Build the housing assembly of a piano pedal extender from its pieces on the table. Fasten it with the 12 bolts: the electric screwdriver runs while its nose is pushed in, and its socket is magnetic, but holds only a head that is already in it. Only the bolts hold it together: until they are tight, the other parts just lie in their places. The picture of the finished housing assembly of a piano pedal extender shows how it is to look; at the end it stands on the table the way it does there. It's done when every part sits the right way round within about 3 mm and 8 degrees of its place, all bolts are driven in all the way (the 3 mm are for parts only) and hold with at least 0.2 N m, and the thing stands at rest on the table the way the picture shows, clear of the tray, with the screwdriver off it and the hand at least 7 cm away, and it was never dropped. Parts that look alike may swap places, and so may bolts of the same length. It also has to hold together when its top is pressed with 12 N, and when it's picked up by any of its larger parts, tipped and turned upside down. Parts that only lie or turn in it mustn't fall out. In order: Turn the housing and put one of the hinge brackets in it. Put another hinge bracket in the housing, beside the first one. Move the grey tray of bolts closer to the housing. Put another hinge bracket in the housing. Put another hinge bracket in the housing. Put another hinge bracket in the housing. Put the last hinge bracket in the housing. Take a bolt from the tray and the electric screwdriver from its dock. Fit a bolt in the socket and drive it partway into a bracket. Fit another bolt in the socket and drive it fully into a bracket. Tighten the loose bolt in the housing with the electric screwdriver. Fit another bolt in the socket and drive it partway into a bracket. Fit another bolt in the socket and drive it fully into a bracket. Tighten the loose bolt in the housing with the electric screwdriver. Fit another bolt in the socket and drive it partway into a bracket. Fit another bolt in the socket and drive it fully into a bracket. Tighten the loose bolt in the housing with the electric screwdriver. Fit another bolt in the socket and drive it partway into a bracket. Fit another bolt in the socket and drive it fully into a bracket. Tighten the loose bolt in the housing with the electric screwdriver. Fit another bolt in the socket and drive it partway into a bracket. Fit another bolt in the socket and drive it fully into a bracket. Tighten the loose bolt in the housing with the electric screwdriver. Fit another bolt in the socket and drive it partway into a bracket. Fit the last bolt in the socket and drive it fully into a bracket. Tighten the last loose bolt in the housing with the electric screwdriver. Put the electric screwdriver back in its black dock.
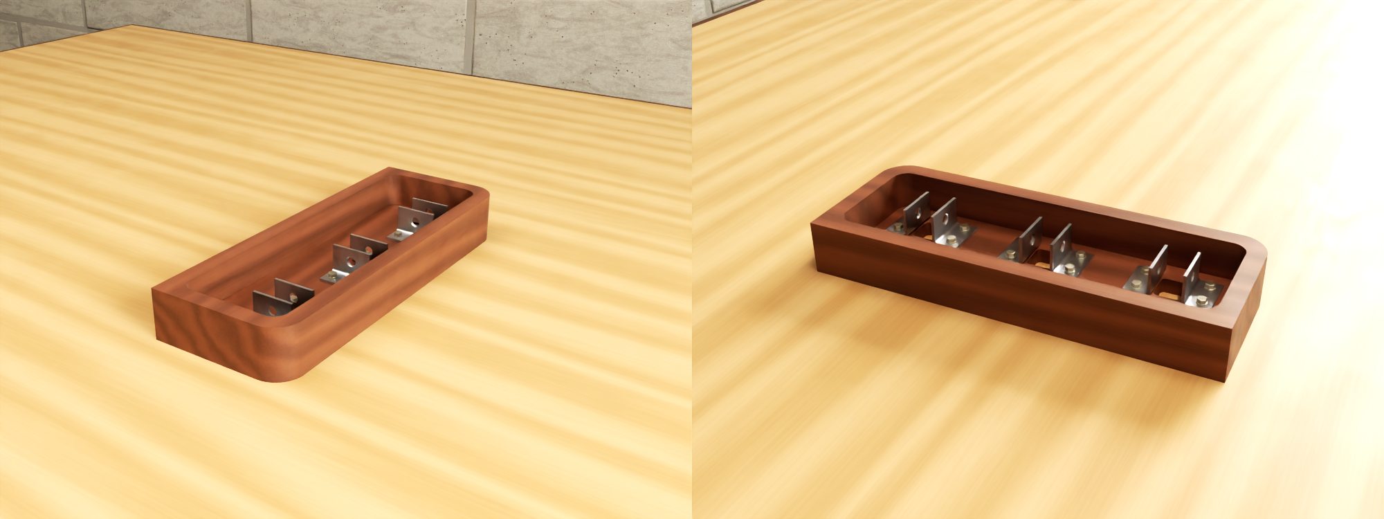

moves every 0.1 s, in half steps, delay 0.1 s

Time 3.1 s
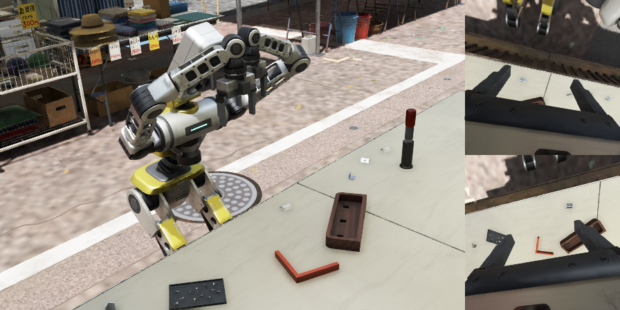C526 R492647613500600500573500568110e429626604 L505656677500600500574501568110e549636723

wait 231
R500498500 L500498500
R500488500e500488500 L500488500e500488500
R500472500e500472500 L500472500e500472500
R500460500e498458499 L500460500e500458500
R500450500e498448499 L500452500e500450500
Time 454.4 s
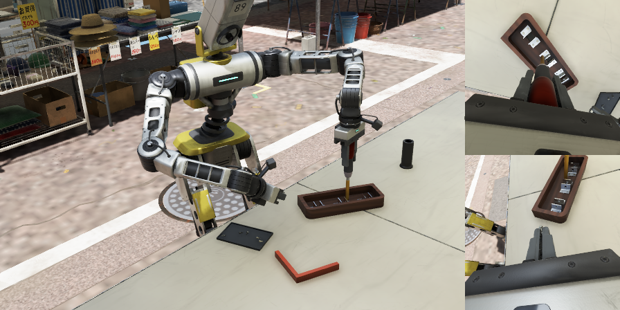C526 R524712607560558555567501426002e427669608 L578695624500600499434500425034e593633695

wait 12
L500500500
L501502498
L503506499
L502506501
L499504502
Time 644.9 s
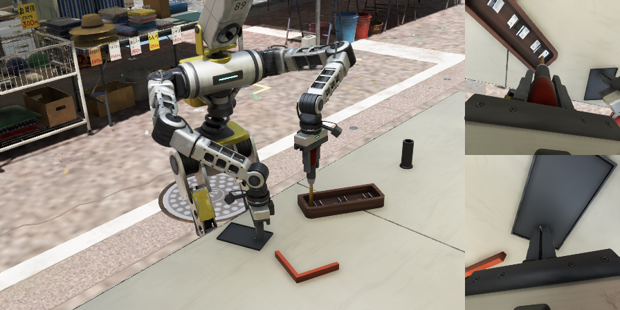C526 R503733581500600500487500599002e441648604 L548696618501600499428500430034e581623680

R501478503501492498500 L500508500
R503472504505482496500 L500514500
R508472506505466494500 L500516500
R511474510506450489500 L500514500
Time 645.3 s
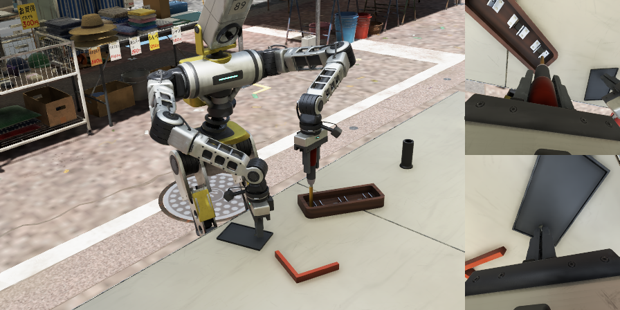C526 R503729582501600501481499598002e440646603 L548696618501600499428500430034e581624680

R513480514507438486500 L500514500
R514486516507430483500
R514490516506426480500
R514490516503426477500 L500512500500500500500
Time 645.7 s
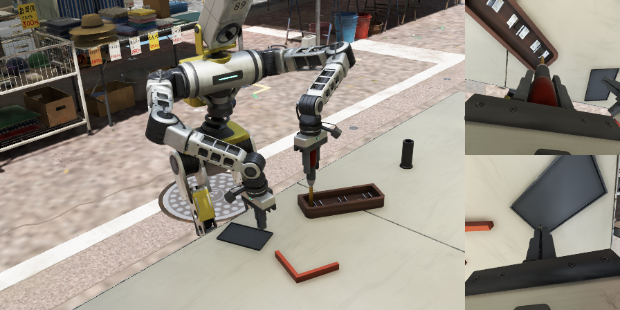C526 R506724585509599508440499580002e436646603 L548697618502600499428500430034e581624680

R516488517501426476500
R516488517500428475500
R516490517498428474500
R516490517494428472500
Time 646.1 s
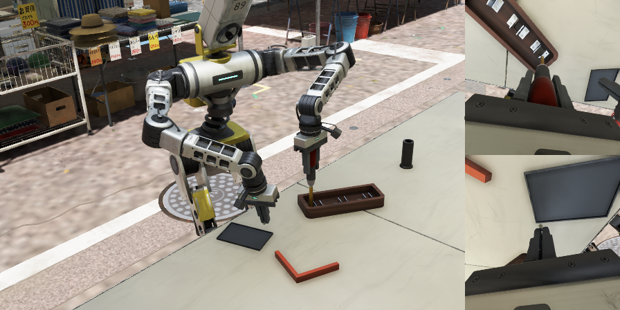C526 R509721589520596518407513536002e433648603 L547697618502600499428500430034e581624680

R516490517493430469500
R514490516493430467500
R514490516491430466500
R513492518487432464500e492510503
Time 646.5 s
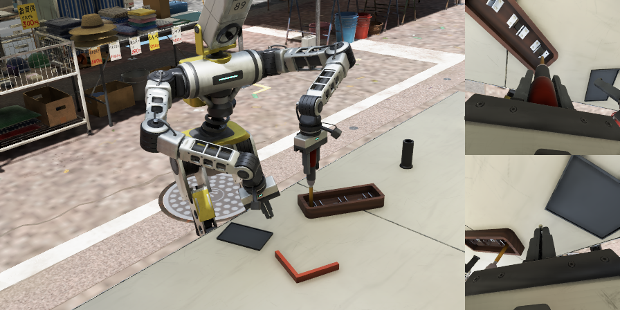C526 R512719593530592527408535483002e431652603 L547697618502600499428500430034e581624680

R513492518486434463500
R514490516484434462500 L502508501
R514492516483436459500 L501502503497500501500
R515492515481438458500 L502498510493500501500
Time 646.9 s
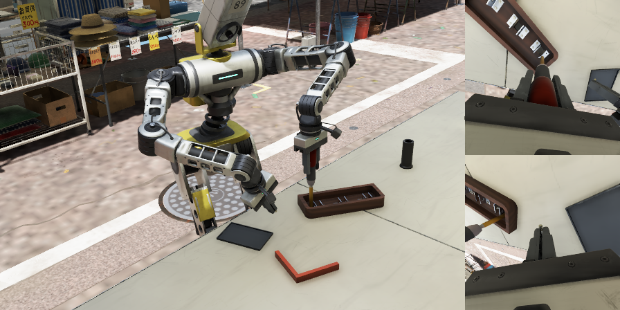C526 R515717597539585535441552438002e429655604 L548697618502600499428500430034e581623680

R516492517479438458500 L502498522483500498500
R516492517478440457500 L502500535473500499500
R514492516477442454500 L501504541467500498500
R511494517475444453500 L500506543465500498500
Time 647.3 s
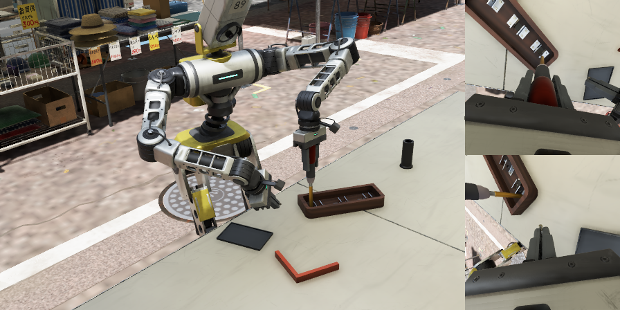C526 R519715600547577542494551414002e428660606 L548696623501599486428491431034e587622687

R511494517473446452500 L501510541467500498500
R514492516474448450500 L502512539469500499500
R512492515475452453500 L498512533475500500500e521514547
R510494512477460458500 L498510526482500500500
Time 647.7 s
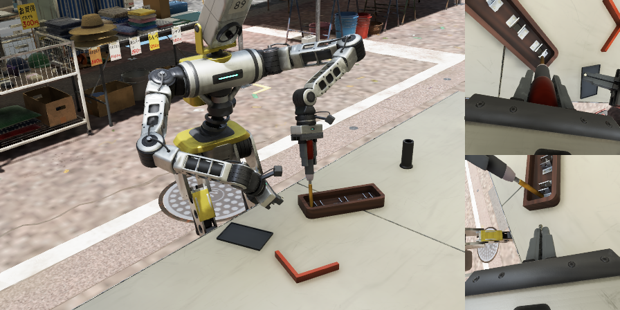C526 R522713604556566550550522416002e427668608 L548699633502590457428471437034e596624704

R507494508482470470500 L498502517489502499500
R505496507488482480500 L499496511496502500500
R502500505494492490500 L499496511497500501500
R500500500497498496500 L499496511
